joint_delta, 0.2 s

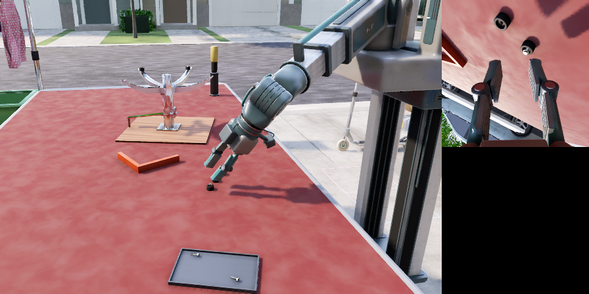R joints -39 73 77 77 -36 -63 33, 623 302 56, 50 -27 -82, -22 88 -43, 32. Torso joints 694. Base. Camera 783 1169 456, -19 -91 -36, -98 20 0

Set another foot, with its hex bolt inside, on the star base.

R524512498498584517666500
